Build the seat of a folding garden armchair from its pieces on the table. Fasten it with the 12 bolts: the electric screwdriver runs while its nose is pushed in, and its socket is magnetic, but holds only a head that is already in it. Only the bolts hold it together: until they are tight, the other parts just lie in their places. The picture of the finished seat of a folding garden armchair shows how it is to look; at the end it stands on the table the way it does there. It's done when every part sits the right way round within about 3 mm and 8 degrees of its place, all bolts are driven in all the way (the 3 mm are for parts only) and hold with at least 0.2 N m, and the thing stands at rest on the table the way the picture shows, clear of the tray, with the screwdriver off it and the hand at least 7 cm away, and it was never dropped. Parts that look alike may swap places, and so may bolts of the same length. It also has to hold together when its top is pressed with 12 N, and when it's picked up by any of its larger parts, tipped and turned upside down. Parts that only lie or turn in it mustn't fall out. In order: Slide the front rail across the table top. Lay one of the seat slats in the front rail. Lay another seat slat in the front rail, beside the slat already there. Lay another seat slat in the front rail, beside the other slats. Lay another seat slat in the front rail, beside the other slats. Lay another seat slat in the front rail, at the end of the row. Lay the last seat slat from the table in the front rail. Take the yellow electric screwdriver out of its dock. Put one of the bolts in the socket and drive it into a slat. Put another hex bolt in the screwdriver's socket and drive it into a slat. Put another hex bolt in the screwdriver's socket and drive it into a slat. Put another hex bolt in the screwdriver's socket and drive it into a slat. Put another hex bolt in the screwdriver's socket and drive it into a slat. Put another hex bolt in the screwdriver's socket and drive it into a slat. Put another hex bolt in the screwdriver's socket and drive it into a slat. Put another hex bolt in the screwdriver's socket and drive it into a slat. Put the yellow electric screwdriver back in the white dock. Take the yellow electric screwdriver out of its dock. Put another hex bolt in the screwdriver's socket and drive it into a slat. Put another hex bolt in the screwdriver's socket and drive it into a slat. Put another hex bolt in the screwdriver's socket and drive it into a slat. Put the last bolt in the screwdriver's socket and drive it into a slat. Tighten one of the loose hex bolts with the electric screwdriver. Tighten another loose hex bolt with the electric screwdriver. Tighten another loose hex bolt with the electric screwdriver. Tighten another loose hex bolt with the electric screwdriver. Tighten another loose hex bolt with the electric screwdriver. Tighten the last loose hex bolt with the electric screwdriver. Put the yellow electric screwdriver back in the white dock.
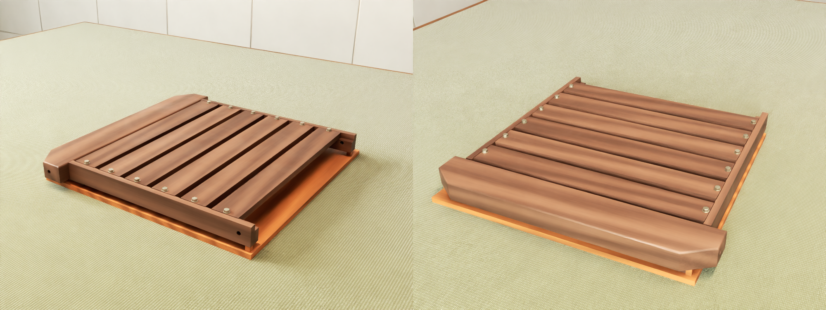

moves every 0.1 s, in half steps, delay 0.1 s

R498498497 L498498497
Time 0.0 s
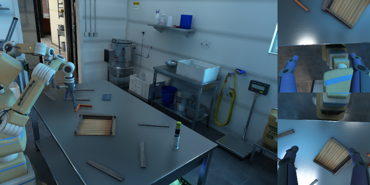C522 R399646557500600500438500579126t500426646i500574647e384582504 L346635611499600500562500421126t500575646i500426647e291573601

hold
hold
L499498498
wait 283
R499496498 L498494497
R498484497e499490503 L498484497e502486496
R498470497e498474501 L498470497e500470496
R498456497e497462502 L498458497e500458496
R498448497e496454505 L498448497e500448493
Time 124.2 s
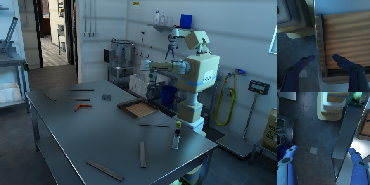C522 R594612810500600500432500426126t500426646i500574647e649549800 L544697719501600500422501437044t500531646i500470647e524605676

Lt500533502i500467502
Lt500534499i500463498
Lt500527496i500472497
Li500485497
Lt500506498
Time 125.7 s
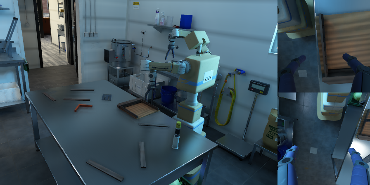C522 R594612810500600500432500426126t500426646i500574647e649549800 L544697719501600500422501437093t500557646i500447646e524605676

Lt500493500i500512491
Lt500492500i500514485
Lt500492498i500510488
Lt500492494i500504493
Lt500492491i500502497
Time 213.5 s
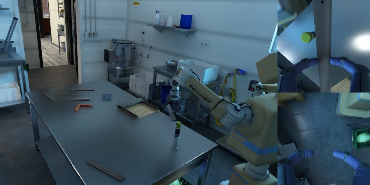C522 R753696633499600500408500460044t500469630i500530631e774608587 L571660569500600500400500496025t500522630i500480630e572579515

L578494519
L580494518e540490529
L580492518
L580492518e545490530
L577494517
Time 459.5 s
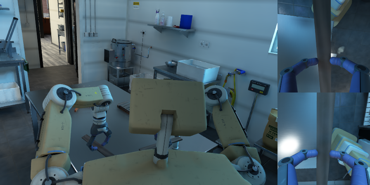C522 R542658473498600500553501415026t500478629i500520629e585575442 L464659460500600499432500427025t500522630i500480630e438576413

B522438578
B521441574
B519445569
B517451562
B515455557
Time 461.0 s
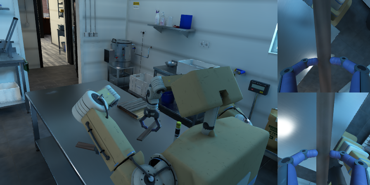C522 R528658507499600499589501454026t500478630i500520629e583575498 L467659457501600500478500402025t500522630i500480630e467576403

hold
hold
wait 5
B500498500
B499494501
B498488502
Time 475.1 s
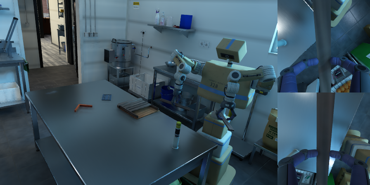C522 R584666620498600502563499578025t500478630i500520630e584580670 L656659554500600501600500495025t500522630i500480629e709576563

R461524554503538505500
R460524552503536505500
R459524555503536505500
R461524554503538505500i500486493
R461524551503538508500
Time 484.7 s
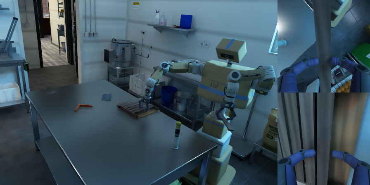C522 R526714687484596521564527428037t500473630i500526630e568615704 L656659554500600501600500495024t500522630i500481630e709576563

R503494501t500497500i500504500
R501488502
R501480502497500499500
R504466502491500494500
R502454503485500488500
R502442503481500486500
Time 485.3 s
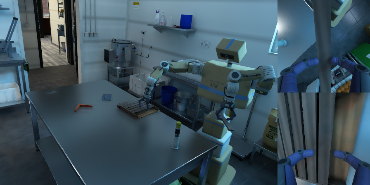C522 R525712687484597520564525428044t500470630i500530631e568612707 L656659554500600501600500495024t500522630i500481630e709576563

R502438503480500484500
R502442503481500486500
R502454503484500486500
R504472502490500492500
hold
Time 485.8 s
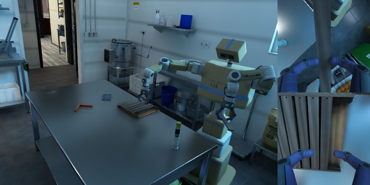C522 R525698688497600502566503425044t500469630i500530631e568606715 L656659554500600501600500495024t500522630i500481630e709576563

hold
R503496501500500500500
hold
Li500516492
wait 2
Lt500489494
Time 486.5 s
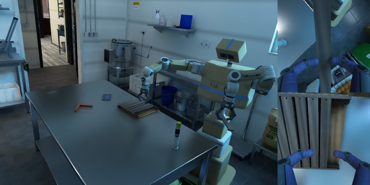C522 R525696688499600500566501425044t500469630i500530631e568606715 L656659554500600501600500495024t500522630i500481630e709576563

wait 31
B500498499
B500492495
B500484489
B500476483
R500500504 B499468478
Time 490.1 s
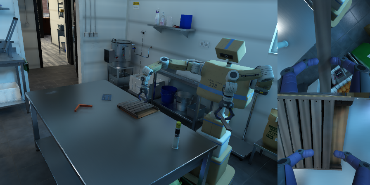C522 R523696692499600501565501424044t500469630i500530631e566606719 L653659556500600501600500493024t500522630i500481630e705576565

B499460473
B499453467
B499446463
B498440459
B498437457
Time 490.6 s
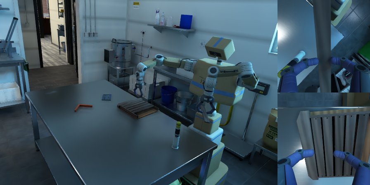C522 R513696721499600501558501418044t500469630i500530631e557606748 L629659574500600501599500484024t500522630i500481630e678576580

B498434454
B497431452
B497430452
B497431453
B497432453
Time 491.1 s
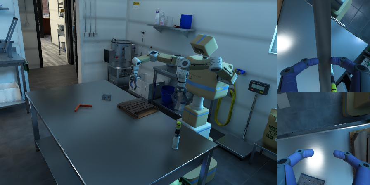C522 R499697781499600500542501409044t500469630i500530631e548606796 L586659616501600500594499467024t500522630i500481630e640576609

B497433454
B498435455
B498441459
B498447463
B499453468
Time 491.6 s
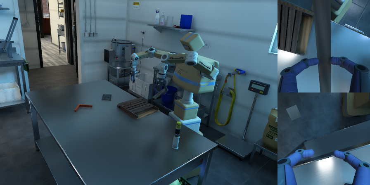C522 R496697832499600500528501404044t500469630i500530631e547606843 L558659655501600500588499453024t500522630i500481630e607576643

B499458472
B499467477
B500474482
B500484489
B500492495
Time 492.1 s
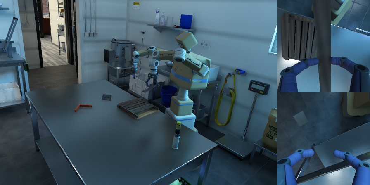C522 R499697869499600501517501402044t500469630i500530631e550606870 L541659686501600500582499443024t500522630i500481630e591576666

hold
hold
hold
hold
hold
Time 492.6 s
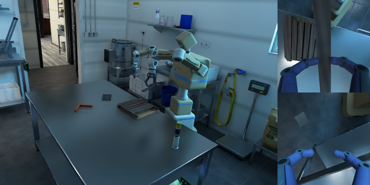C522 R500696872499600501516501401044t500469630i500530631e551606872 L540659688501600500582500443024t500522630i500481630e589576668

hold
hold
hold
hold
hold
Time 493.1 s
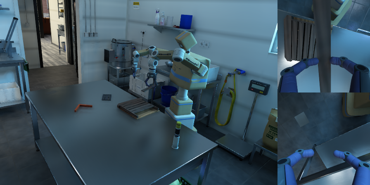C522 R499696872499600501516501401044t500469630i500530631e551606872 L540659689501600500582500443024t500522630i500481630e589576668

hold
hold
hold
hold
hold
hold
Li500516492
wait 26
L502506496
L500528493503504501500
L496550490505508504500
L494566487505512504500
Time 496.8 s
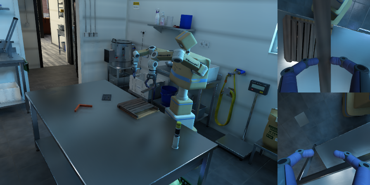C522 R499696872499600501516501401044t500469630i500530631e551606872 L539663688500600501581500441024t500522630i500481630e589578667

L491574487508512505500
L491576487508512505500
L491574487506512506500
L492576484506512506500
L492576484506512506500
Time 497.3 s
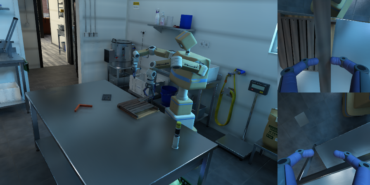C522 R499696872499600501516501401044t500469630i500530631e551606872 L536683685498600507574507433024t500522630i500481630e586590662

L493578485506512506500e491552496
L494576490506510506500
L495570492505508504500
L497558492502506503500e493556504
L501550494
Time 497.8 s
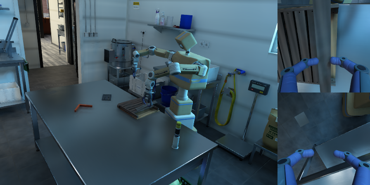C522 R499696872499600501516501401044t500469630i500530631e551606872 L533703682496599512567512427024t500522630i500481630e584604661

L502536496
L502518499
hold
hold
hold
L503496498501500502500
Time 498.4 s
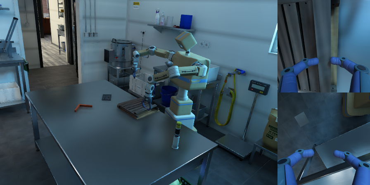C522 R499696872499600501516501401044t500469630i500530631e551607873 L533710682495599512566513426024t500522630i500481630e583611661

hold
hold
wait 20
L504500500
L504506500502498503500
L504510500504498507500
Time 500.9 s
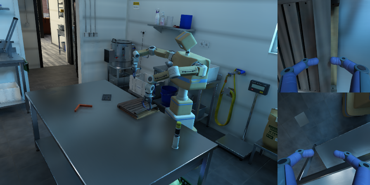C522 R499696872499600501516501401044t500469630i500530631e551607873 L533710682494599513566514426024t500522630i500481630e583611661

L503510498
L502506499504500502500
L499502498
L501500497501500502500
L502500496499500503500
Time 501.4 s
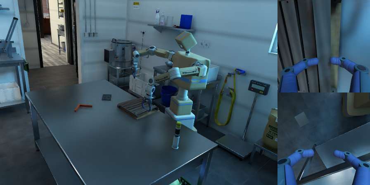C522 R499696872499600501516501401044t500469630i500530631e551607873 L532713681491598516566517427024t500522630i500481630e584613658

L503500498498500504500
L502502499498500504500
L502502499498500504500
hold
hold
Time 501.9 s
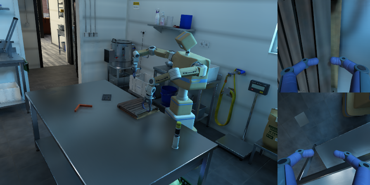C522 R499696872499600501516501401044t500469630i500530631e551607872 L532714681489598514566518427024t500522630i500481630e585614658

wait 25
L503494498
hold
L502494496
L504496495
L505498497
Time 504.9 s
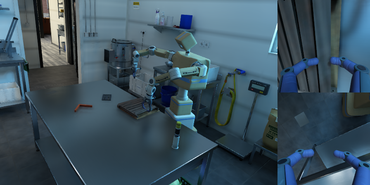C522 R499696872499600501516501401044t500469630i500530631e551607872 L532713681489598514566518427024t500522630i500481630e585613657

L503500498
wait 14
Li500517491
hold
hold
hold
hold
hold
hold
hold
hold
hold
hold
hold
Lt500491496i500514493
Lt500497499i500506498
Lt500501500i500499500
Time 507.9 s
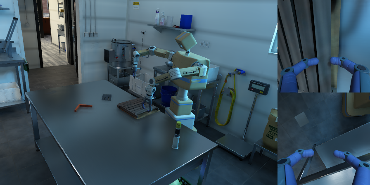C522 R499696872499600501516501401044t500469630i500530631e551607872 L532714681488598514566518427024t500522630i500481630e585614657

Lt500503500i500497500
Lt500506500i500494500
Lt500505500i500493500
hold
hold
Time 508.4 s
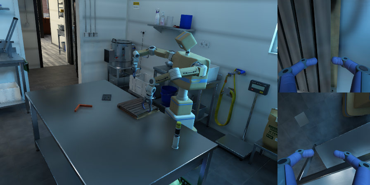C522 R499696872499600501516501401044t500469630i500530631e551607872 L532714681488598514566518427034t500527630i500476630e585614657

hold
Lt500499500
Lt500501500i500498500
hold
L502494499t500503500i500497500
L502490499
L503482501499500498500
L504470500495500496500
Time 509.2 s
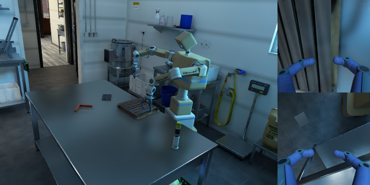C522 R499696872499600501516501401044t500469630i500530631e551607872 L532713681488598514566518427042t500530630i500471630e585613657

L503456501490500492500
L503442501488500489500
L503436501487500487500
L502444499488500489500
L502454499489500490500
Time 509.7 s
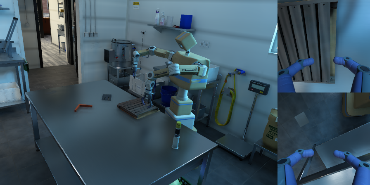C522 R499696872499600501516501401044t500469630i500530631e551607872 L532701681495600506566507426043t500530630i500470630e583605663

L504472500491500494500
L504488500
hold
hold
hold
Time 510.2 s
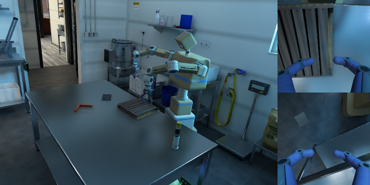C522 R499696872499600501516501401044t500469630i500530631e551607872 L532695681500600500567500425043t500530630i500470630e581602668

hold
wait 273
R508496486 L503488498
R512496464 L503468498e499478510
R521496437 L503444501
R528496413 L504424502
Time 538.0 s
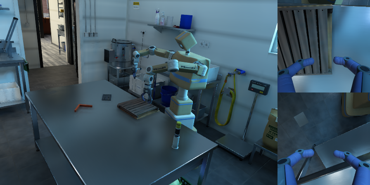C522 R500696867499600501516501401044t500469630i500530631e551606873 L532691681500600500567500426043t500530630i500470630e581599668

R531498400 L506412501
R531494395 L502404499
R531494392 L502406499
R531494395 L504414500
R532496397 L506428498
